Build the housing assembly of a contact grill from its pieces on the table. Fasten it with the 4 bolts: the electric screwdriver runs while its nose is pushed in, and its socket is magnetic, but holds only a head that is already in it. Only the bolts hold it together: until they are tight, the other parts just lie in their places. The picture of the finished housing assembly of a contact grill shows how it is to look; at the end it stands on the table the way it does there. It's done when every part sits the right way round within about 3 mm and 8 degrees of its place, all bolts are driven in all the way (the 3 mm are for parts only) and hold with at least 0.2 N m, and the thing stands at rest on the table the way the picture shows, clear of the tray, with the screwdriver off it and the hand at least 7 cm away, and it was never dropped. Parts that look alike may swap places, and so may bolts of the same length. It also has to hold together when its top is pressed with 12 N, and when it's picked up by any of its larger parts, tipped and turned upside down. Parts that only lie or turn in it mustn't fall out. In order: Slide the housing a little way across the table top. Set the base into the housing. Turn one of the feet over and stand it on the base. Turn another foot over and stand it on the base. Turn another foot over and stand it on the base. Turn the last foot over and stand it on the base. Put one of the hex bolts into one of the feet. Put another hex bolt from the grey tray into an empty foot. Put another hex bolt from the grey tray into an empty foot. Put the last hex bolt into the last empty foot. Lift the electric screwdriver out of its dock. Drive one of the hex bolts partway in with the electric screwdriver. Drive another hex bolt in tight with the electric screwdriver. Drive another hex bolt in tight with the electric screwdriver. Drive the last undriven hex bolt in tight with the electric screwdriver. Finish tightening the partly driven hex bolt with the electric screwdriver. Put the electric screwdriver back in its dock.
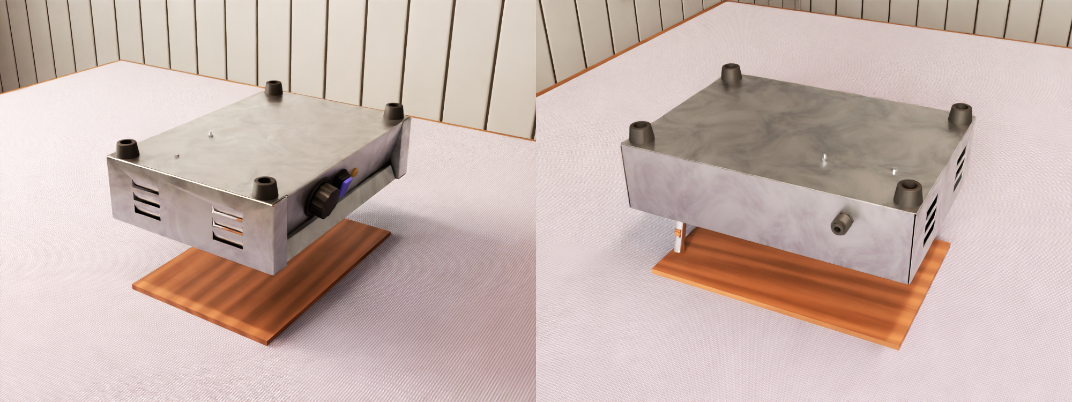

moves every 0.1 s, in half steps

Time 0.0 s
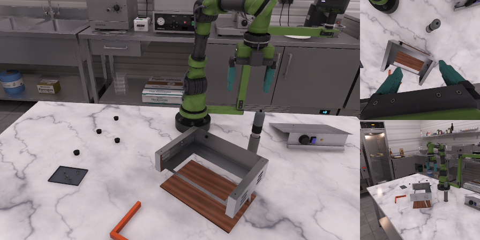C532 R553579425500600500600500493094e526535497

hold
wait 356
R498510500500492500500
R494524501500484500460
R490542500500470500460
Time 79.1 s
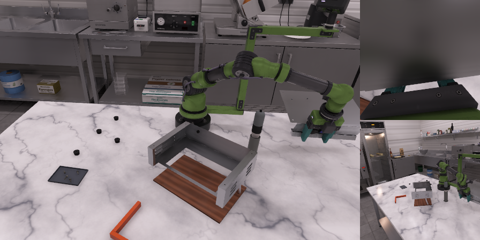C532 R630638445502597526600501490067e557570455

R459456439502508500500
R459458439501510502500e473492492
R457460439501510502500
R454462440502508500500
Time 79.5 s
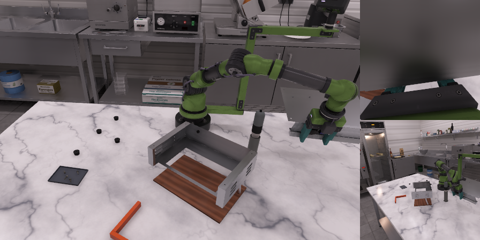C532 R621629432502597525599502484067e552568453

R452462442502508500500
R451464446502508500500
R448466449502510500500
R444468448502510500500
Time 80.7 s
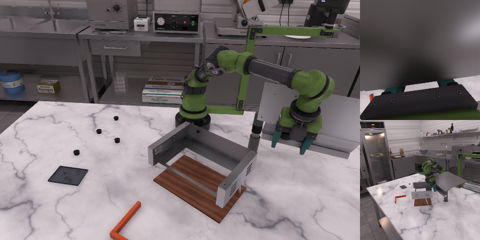C532 R581612399506597525593504464067e535565449

R428484465502510499500
R425486468502508499500
R423488470502508499500
R422490472502510500500
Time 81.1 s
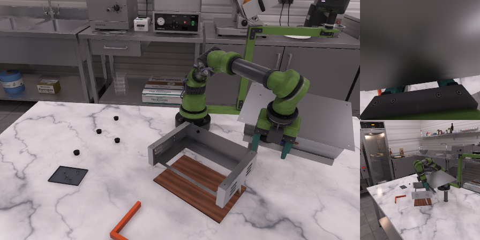C532 R564609392507597525591504458067e529565448

R424494474502510500500
R423494478500510498500
R421494480501510496500
R420494483503510497500e455500500
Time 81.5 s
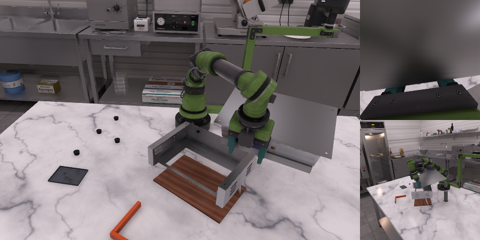C532 R546609386510597524587503451067e522566447

R418498489502510499500
R418500491502510499500
R419502494500510498500
R420506500500508498500
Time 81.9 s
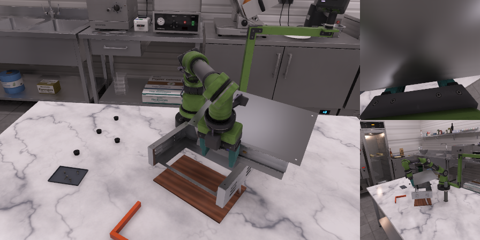C532 R528609385512597523584503445067e513566447

R419508502500508498500
R419510504501510496500
R421512506501510496500e449498515
R422516509500510498500
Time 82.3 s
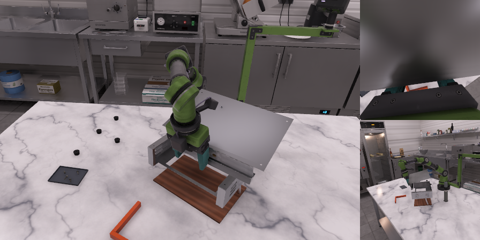C532 R512612385514597522580502440067e503565450

R425520511502510499500
R433524513501508496500
R441530515501506496500
R453536518501506496500
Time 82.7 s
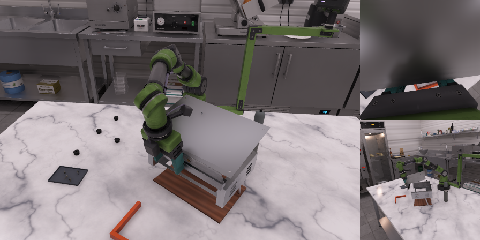C532 R495620388516597520576501435067e494565453

R465542519500506498500
R478542513495504503500
R489542510493500504500
R498538508493500504500e482488523
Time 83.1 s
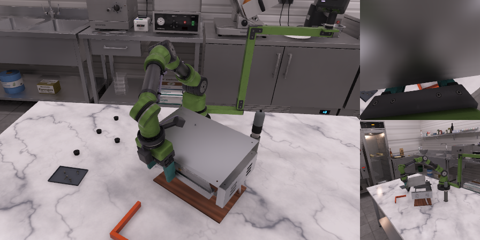C532 R491630391513598515574501433067e489563458

R500534508493500504500
R503534507493500504500
R505534505493500504500
R505528505493500504500
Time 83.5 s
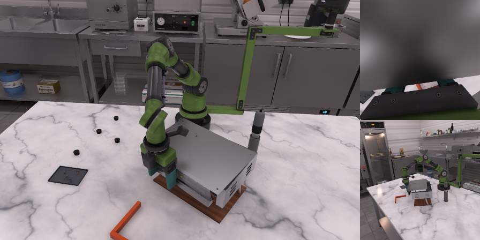C532 R491638392506599508574501433067e488560462

R501518504493500504500
R501508502
hold
hold
hold
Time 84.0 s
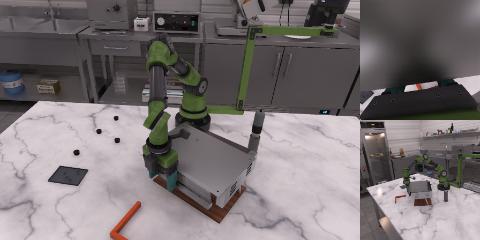C532 R491641392504600506574501433067e488559463

hold
hold
hold
hold
hold
hold
hold
R500496500501500496500
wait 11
R502496500
hold
hold
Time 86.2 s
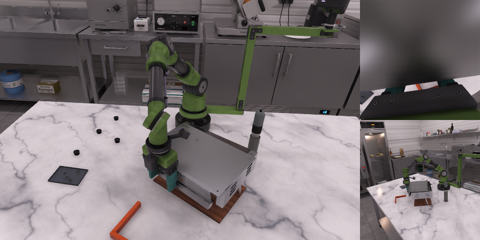C532 R491641392504600505574500433067e487559463

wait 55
R501500502
R503504505
R505504505
R507502506
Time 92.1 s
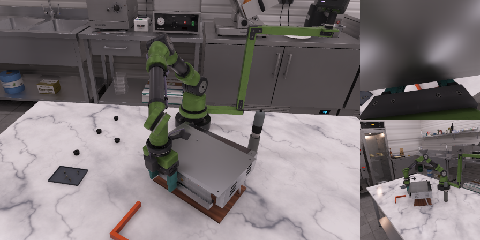C532 R492642393504600505574500433067e487559463

R506502508
R506500508
R506496508
R508496510
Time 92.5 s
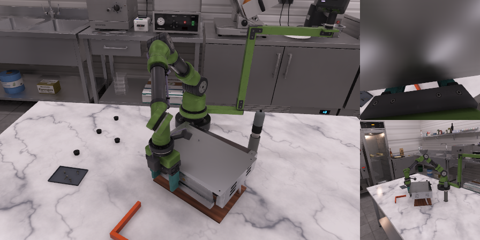C532 R493643394504600505574500433067e488558464

R504498509
R499496506
R499496504502498499500
hold
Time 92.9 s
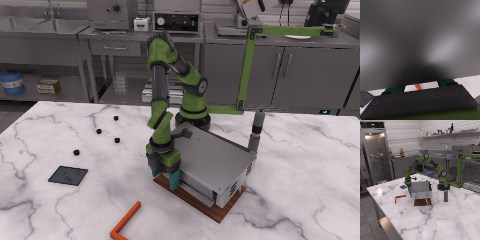C532 R493643396504600506574501433067e488557465

R501496502500498498500
R503496503501496496500
R505496503501496496500
R505498503500496498500
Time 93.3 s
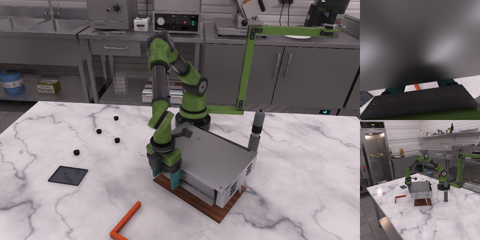C532 R494643396504600505576500435067e488557465

R507496506500494498500
R508496508
R506496508
R507498506
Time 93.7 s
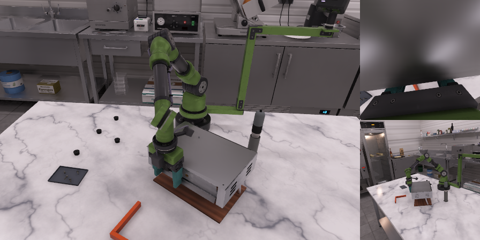C532 R495643398504600505578500437067e488556467

R507498506
R505498505
R503498503
hold
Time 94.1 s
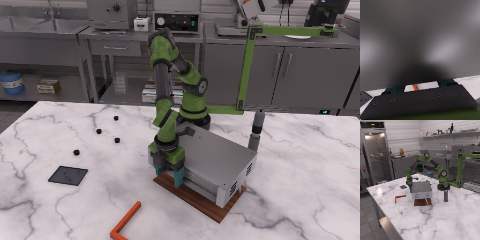C532 R496643398504600505577500437067e489555467

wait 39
R501496502
hold
R500496502
hold
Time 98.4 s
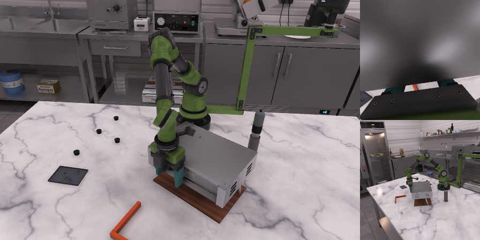C532 R496643399504600505577500437067e489555467

hold
hold
hold
hold
hold
hold
hold
hold
hold
hold
hold
R502496499
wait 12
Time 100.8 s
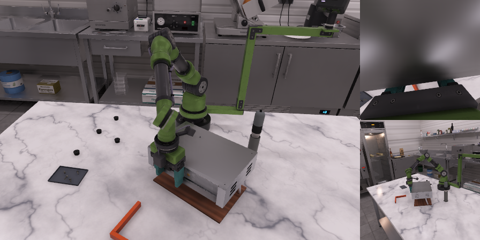C532 R496643398504600505577500437067e489555467

R502500500500500500514
R502500500500500500513
hold
R500498500
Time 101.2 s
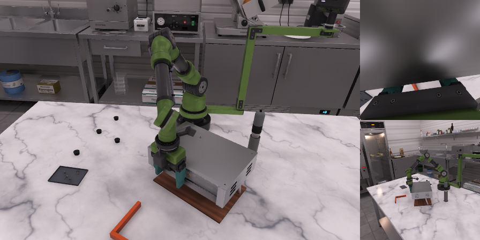C532 R497643398503600505578501437080e489555467

hold
hold
hold
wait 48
R500494500
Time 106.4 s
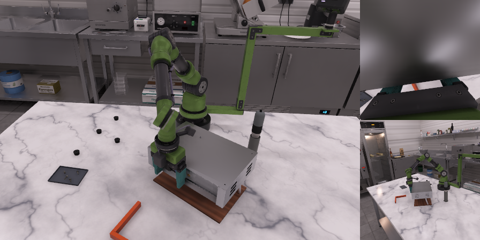C532 R497643399504600505577500437080e489555467

R500484498
hold
R501504502
R501514504
